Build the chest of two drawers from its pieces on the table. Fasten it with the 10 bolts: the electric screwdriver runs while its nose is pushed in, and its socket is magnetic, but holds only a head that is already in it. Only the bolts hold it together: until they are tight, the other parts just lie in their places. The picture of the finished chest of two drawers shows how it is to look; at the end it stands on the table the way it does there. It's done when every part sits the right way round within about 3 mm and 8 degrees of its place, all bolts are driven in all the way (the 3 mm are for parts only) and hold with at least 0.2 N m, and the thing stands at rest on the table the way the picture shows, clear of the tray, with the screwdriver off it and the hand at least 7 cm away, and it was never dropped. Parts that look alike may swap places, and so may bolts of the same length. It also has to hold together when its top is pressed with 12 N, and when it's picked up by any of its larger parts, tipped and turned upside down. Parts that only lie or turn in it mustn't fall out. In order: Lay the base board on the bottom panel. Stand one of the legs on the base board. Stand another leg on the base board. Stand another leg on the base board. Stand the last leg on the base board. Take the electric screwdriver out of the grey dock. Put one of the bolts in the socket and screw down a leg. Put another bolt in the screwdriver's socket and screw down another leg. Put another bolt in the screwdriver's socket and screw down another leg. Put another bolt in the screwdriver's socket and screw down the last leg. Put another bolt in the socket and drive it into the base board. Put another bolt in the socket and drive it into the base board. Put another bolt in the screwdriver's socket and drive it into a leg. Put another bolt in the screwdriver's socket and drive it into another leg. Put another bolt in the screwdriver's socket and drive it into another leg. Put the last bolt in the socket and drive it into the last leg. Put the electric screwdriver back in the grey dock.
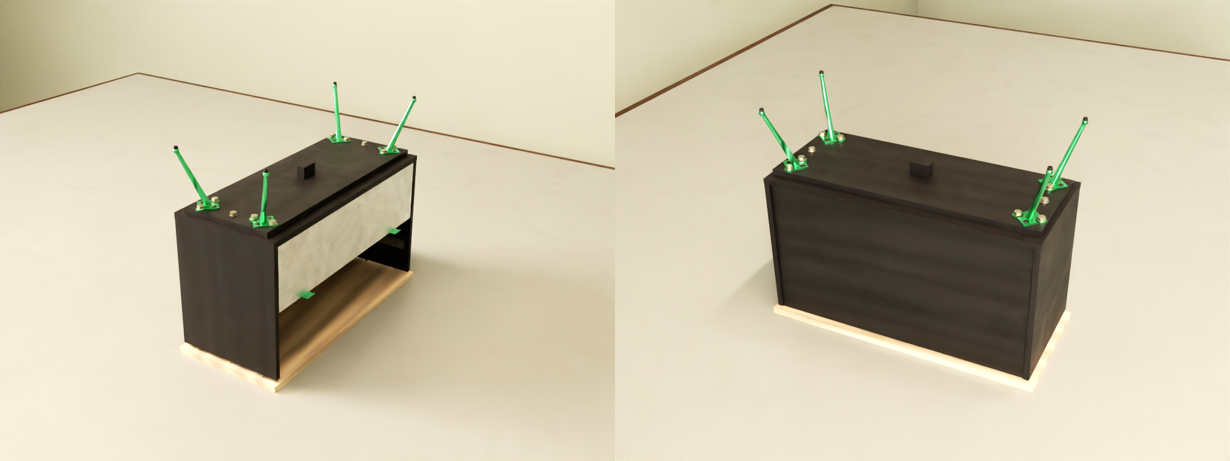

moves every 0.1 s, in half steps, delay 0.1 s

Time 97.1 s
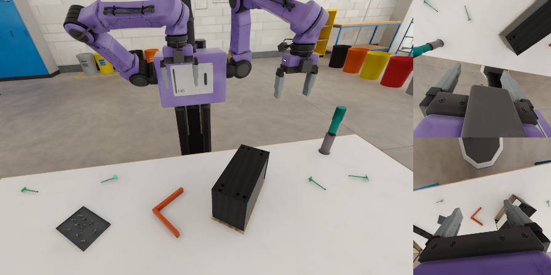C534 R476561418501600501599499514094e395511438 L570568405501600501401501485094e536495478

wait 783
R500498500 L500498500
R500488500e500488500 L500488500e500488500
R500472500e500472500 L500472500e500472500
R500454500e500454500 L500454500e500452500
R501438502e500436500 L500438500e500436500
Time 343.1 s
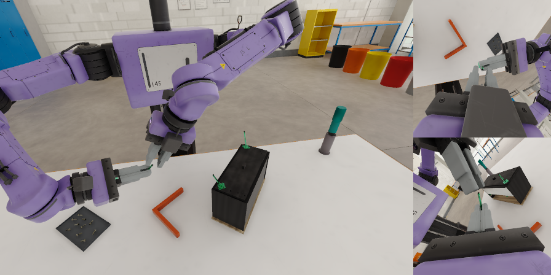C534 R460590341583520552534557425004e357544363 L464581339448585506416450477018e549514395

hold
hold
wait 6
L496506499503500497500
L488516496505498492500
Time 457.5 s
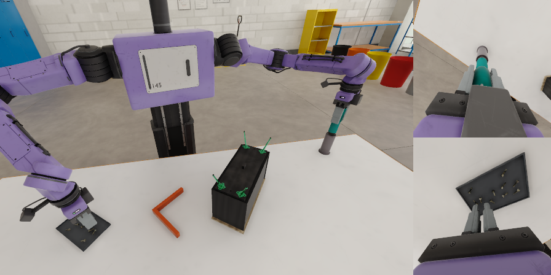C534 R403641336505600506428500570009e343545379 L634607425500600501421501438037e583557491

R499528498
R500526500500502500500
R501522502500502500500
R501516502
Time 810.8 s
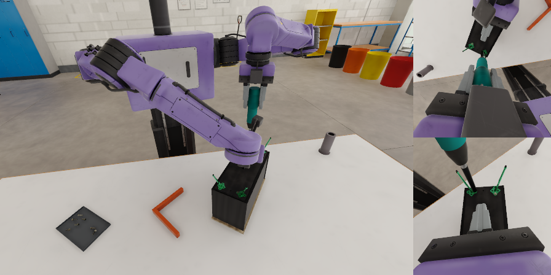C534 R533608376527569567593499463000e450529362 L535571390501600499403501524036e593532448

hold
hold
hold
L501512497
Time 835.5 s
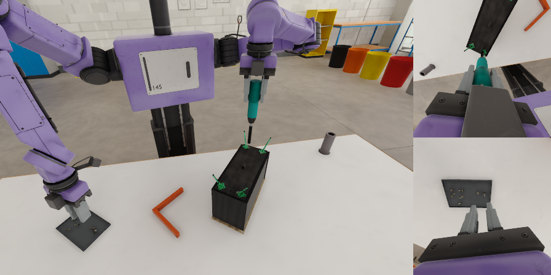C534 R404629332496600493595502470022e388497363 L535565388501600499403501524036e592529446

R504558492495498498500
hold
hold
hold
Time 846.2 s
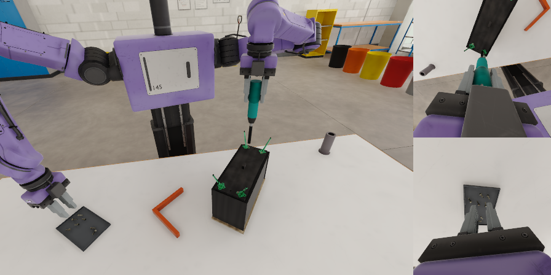C534 R385635344516599501515497599022e351508380 L535565388501600500403501524036e592529446

R513528525497450486500e490526495
R506540517497468492500e498530482
R503534508499484496500
R499522503
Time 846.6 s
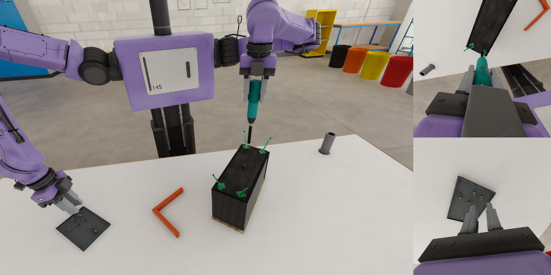C534 R387639349523597505483499599022e350513379 L535565389501600499403501524036e592529446

hold
hold
hold
hold
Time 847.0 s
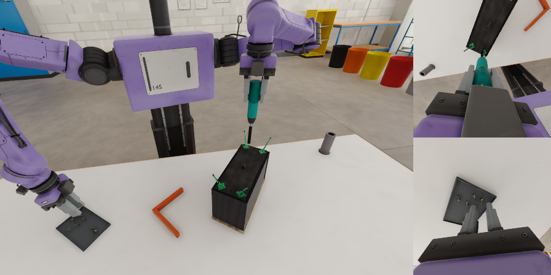C534 R387641349524597505481499598022e349514379 L534565388501600499403501524036e592529446

hold
hold
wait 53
R501500502499500498491
R503506503502492493500
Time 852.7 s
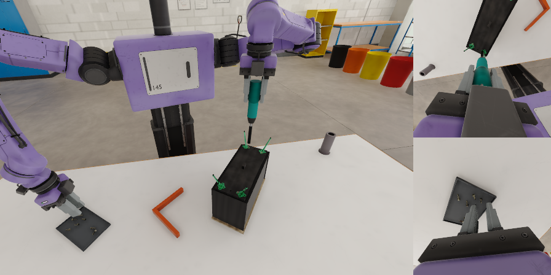C534 R387641349524597505481499598022e349514379 L535565388501600499403501524036e592529446

R508516505502482489497e478536510
R508524505503478486500
R508528505503478486500
R508526504
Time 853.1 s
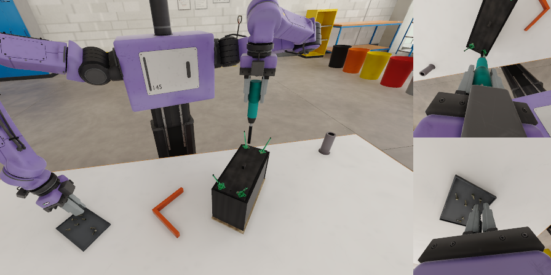C534 R388643350528596508475500597009e347518380 L535565389501600499403501524036e592529446

R507522502
R504514501
R503508501
hold
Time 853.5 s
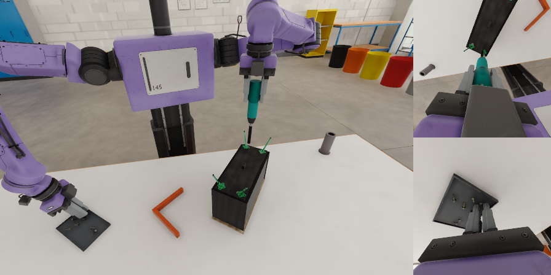C534 R389647350531594511469499595009e344524381 L535565388501600499403501524036e592529446

hold
hold
R500502500500500500490
hold
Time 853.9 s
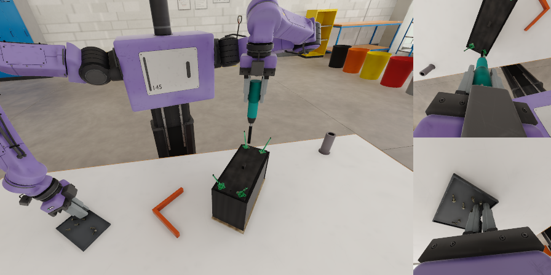C534 R389647350531595511469500595009e344524381 L535565389501600499403501524036e592529446

hold
hold
hold
hold
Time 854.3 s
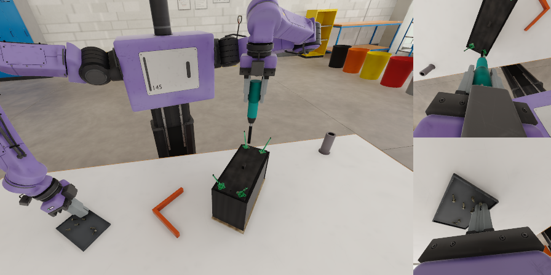C534 R389647350531595511469500595002e344524381 L535565389501600499403501524036e592529446

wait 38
R500488500 L497486499
R500466500 L495466498
R512448498506508504500e536434481 L477456483500498500500e489476464
R533440497516522514500 L451458464
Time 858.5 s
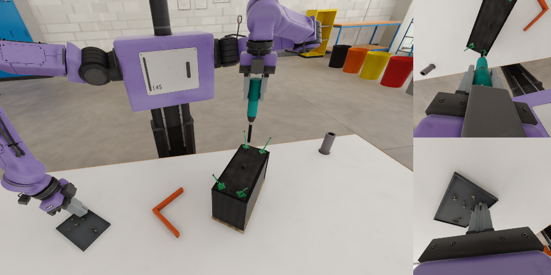C534 R389644350531595510469500595002e344523381 L534562388501600500403501524036e592528446

R558444496526538525500 L427464444500496500500
R577450496534550530500 L410468428500494500500e451458388
R588454496538556535500 L401468421500494500500
R593454498538558535500 L396466418498494501500
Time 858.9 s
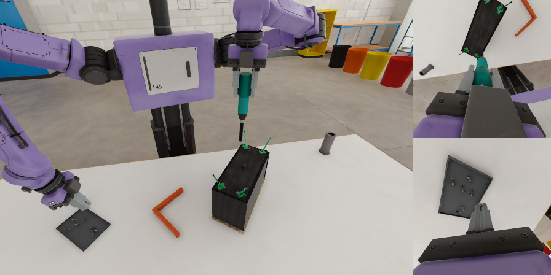C534 R397635349522596518489484598002e357510372 L523557380501600500402501521036e587523433

R596452502539560537500 L395464421498494501500e422460394
R599450503539560537500 L394464423498494501500
R601448504541562536500 L392466424498494501500
R601448504541560536500 L392470424498494501500e402470416
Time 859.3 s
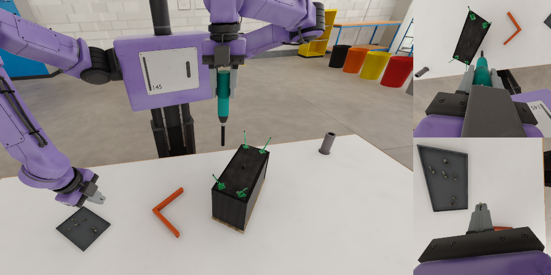C534 R412628349510594533526466590002e378502362 L507551368501600500402501518036e575516416

R601450502541562536500 L392472424498494501500
R600448500541560536500 L394472423498494501500
R599446498541562536500 L396470425498494501500e388480438
R599444498539560537500 L404470428
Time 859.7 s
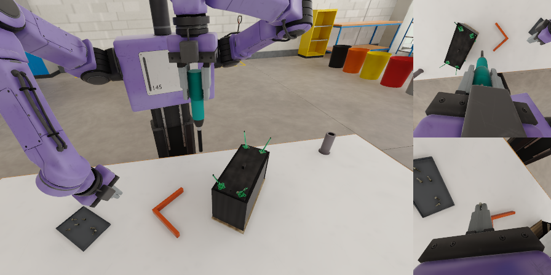C534 R428620349506586550560457567002e396501358 L490547356501600501401501515036e559511404

R599444498539562537500 L421482441498496501500
R599446498539562537500 L445502460
R601444498541562536500 L468514477
R602444495541562536500
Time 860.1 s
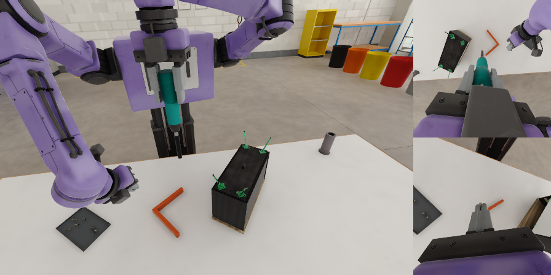C534 R443611349508575565586461534002e408503356 L478545347501600500401501513036e544508397

R604444494541560536500
R602446493539562537500
R598450495538560535500
R595452491536558534500
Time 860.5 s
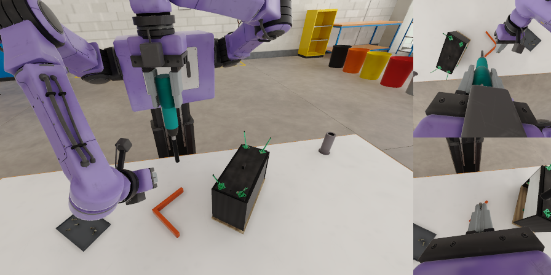C534 R460603348518562576597477496002e416508354 L477547346501600500401501513036e542509396

R585456493532550529500
R569462492528542524500
R549472495519530517500
R526484497512518510500
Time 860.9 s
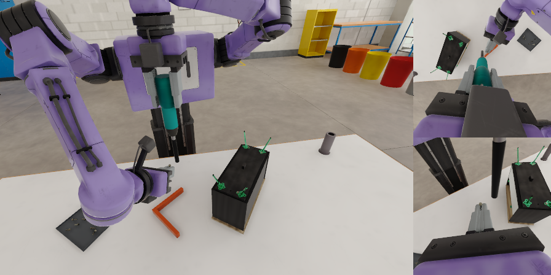C534 R473596347529552580595495468002e419511353 L477547346501600500401501513036e542509396

hold
hold
hold
hold
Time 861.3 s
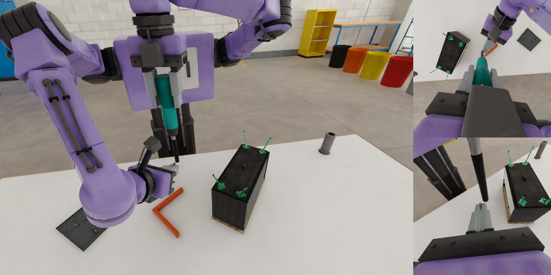C534 R475595346532550580593500463002e419512353 L477547346501600500401501513036e542509396

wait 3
Re483506495
R501500502e459518485
Re434532477
Re423542475
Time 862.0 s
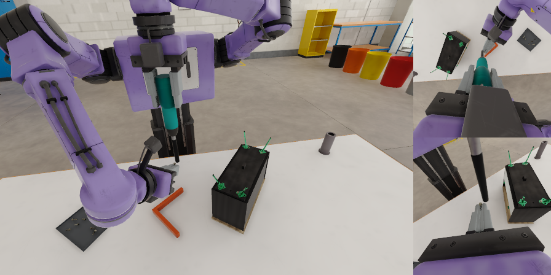C534 R475595347532550580593500463002e417513352 L477547346501600500401501513036e542509396

Re421552475
Re422560479
Re427566481
Re433570486
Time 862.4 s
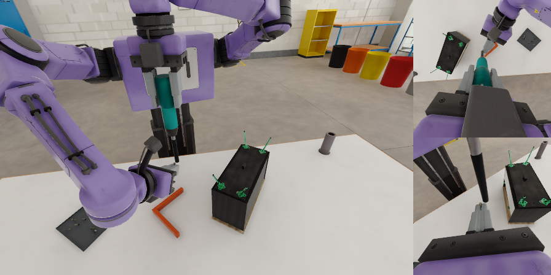C534 R475595347532550580593500463002e403523348 L477547346501600500401501513036e542509396

Re441574489
R499500498e449576495
hold
Re478536499
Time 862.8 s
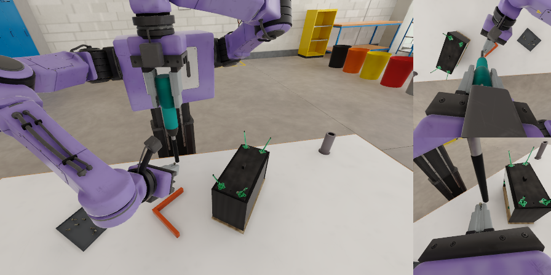C534 R475595347532550580593500463002e396531346 L477547346501600500401501513036e542509396

Le501502497
hold
hold
hold
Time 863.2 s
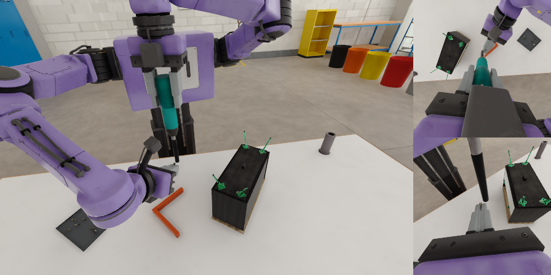C534 R475595347532550580593500463002e393536346 L477547346501600500401501513036e542510395

R500498500
hold
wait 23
L497500503500498500500
L489504506500494500500
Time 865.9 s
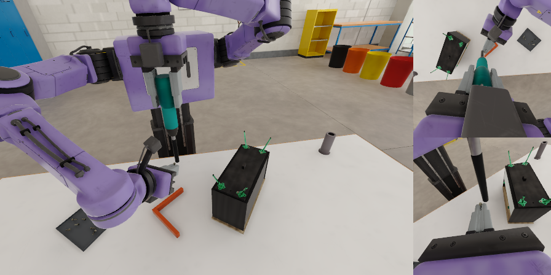C534 R475595346532550580593500463002e393536346 L477547346501600500401501513036e542510395

L484508510500492500500
L483512511500492500500
L486514509500494500500
R500498500 L492510507
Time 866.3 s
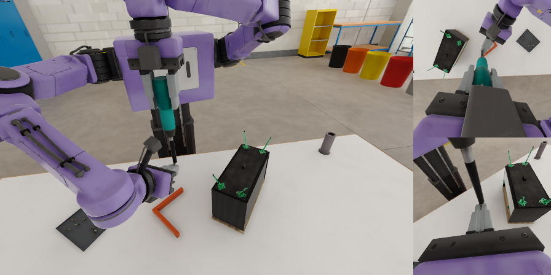C534 R475595346532550580593500463002e393536346 L475548347501600500400501509036e542510395

L498506505
R501498502
R501498502 L499500503500498500500
R500498500 L499498503501494502500
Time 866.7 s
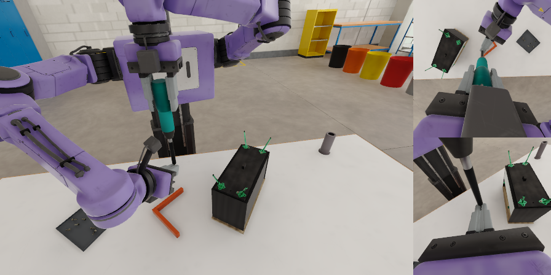C534 R475595347532550580593500463002e393536346 L475550348501600500400501508036e542510395

L499498503501490502500
R502498499 L499496503501484502500
R503500501
R501500502 L499496503503498501500
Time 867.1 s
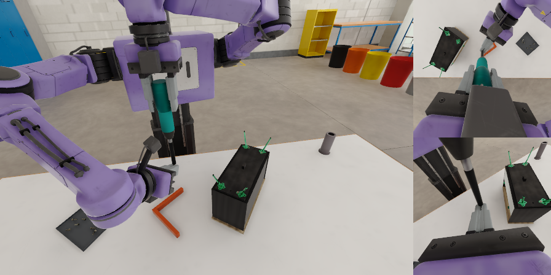C534 R475594346532550580593500463002e393536346 L475550348501600499400501501036e542509396

L497496503503510501500
R500500500 L499496503503518501500
L499496503501522502500e502516493
R501500502 L499496503501524502500
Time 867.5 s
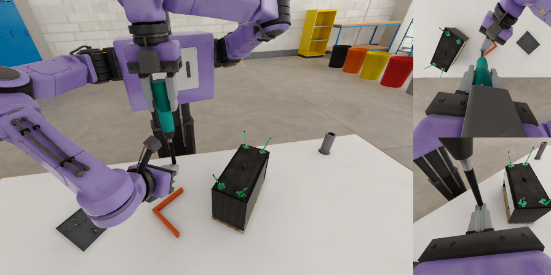C534 R475594347532550580593500463002e393536346 L474550348502600499400502507036e541509395

hold
R501500502 L501496502503502501500
R500500500 L500496500503492501500
hold
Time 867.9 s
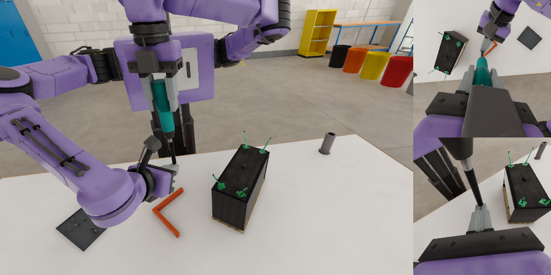C534 R475594347532550580593500463001e393536346 L475550348502600499401502514036e542511395

L498498501501494502500
hold
hold
hold
hold
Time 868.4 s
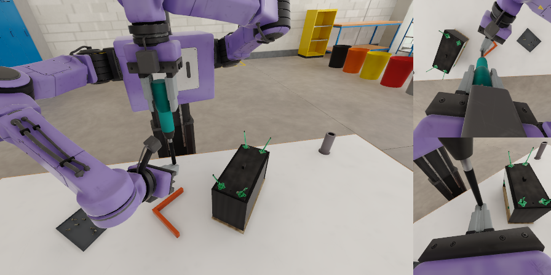C534 R475594347532550580593500463002e393536346 L474550348502600499401502511036e541510395

hold
L501496502
hold
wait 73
R500500500498500501514
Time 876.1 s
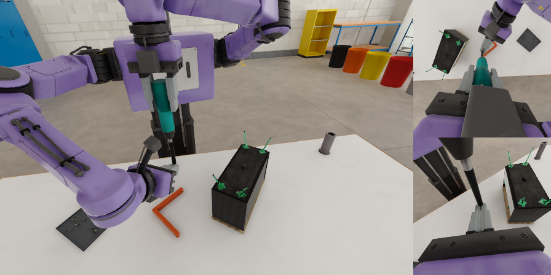C534 R475594347532550580593500463002e393536346 L475550348501600499401501511036e542510395

R500502500498500501510
hold
R501500502
hold
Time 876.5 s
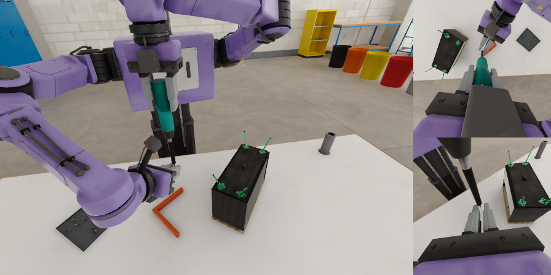C534 R475595346532551580593500463012e393536346 L474549348501600500401501511036e542511395

R496490489
R487478471
R473480473495488498500 L511496500
R456494497485470495500 L530490500
R441512525474450492500 L558488501
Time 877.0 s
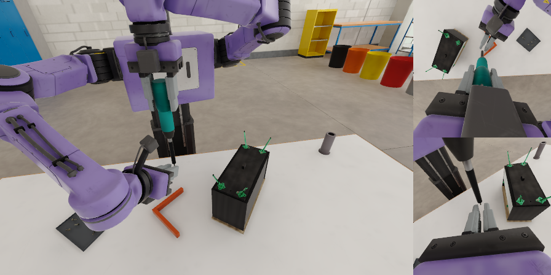C534 R474592343531551580593499464012e393535346 L475549348501600500401501511036e542511395

R430526547467438491500 L584486502e559504523
R427532556462430490500 L604490501
R429536555462426490500 L618494498
R433536550464422489500e481486505 L619510495e578526534
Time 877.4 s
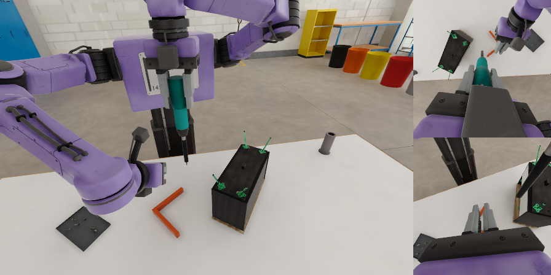C534 R464595349511562577599491492012e391532347 L485548348501600499401501511036e550511398

R438534541466422489500 L617528494
R443532531471420489500 L592552495
R451530522473420491500e498498501 L560574495e547554513
R458528513474418492500 L529580498
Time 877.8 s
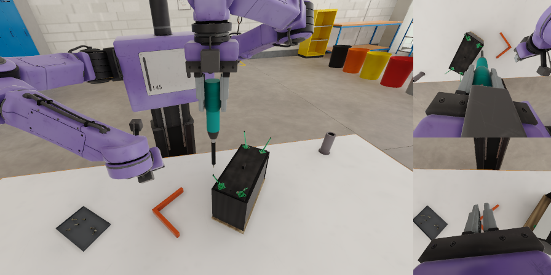C534 R454601356486576563593488535012e388530348 L503551346500600499401501511036e562516403

R464526507476418494500 L511574500
R473522501476418494500e514502497 L502552499
R480520497479418495500 L499530503
R488516491480418497500
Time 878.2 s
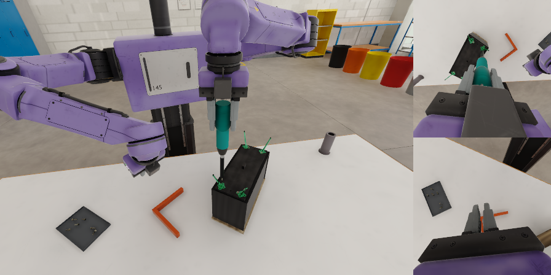C534 R447606358464585538564492577012e389530348 L507564346501600500401501511036e566524403

R497514486480418499500e527508492
R507514483481418500500 Le501504497
R514512480482418502500
R522510479482418504500 L500498500
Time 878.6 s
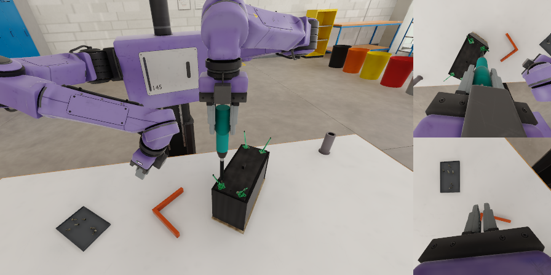C534 R446608356455588514530500596012e392531347 L507565346501600500401501511036e566524403

R530506478483418506500e542512493
R541502479483418506500
R552502479482418509500e556500497
R561500480482418509500
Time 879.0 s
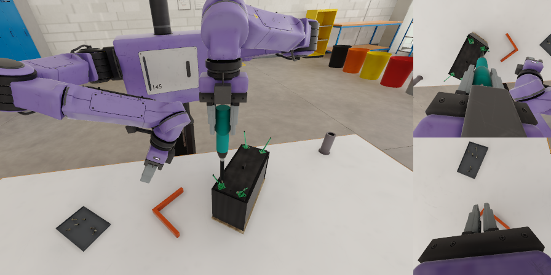C534 R450610352452587485485509599012e399533346 L507565346501600500401501511036e566524403

R570498481481418511500
R577496483479418512500
R584496485478418514500e558524502
R593494488478420514500
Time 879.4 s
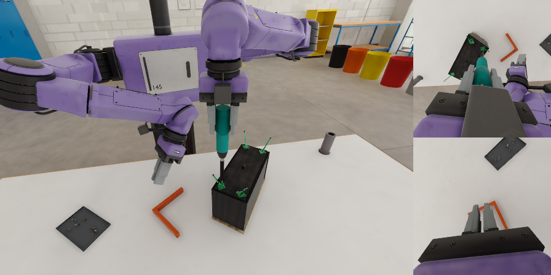C534 R460610349461581457444516581012e409533346 L507565346501600500401501511036e566525403

R600490489476422515500
R609488495474422516500e558534509
R614486499471422515497
R620484508467422516506e559540515
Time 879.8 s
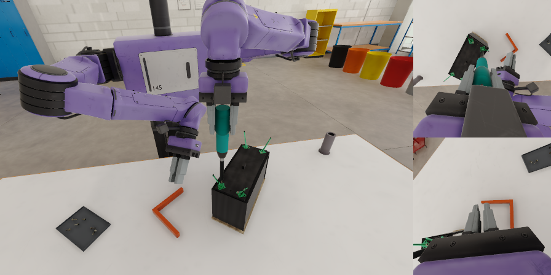C534 R475609346478572434414518548012e418537347 L507565346501600500401501511036e566525403

R626482514466424517500 Le500496500
R631482523463426515500e568528522
R640478528461426516492 Le502490499
R637482533460430514500e570508530
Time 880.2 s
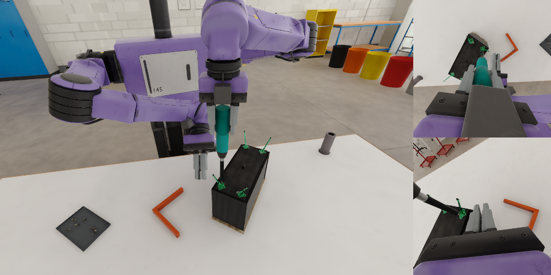C534 R494606347503558419401513506008e428542350 L507565346501600500401501511036e566525403

R627480535462436514500 Le504494499
R601494527470448511500e552498526
R574508516477462508500
R544526505487476505500
